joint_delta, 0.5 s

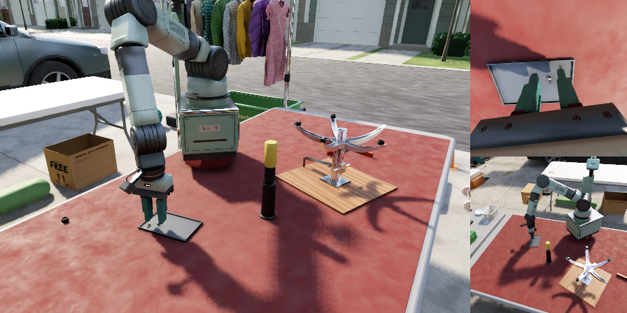R joints 133 59 24 107 -52 26 -134, -193 -446 38, 0 -1 -100, -89 45 0, 29. Camera -134 -1239 548, 18 90 -40, 98 -19 1

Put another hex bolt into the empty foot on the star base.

R492513490494494490506487
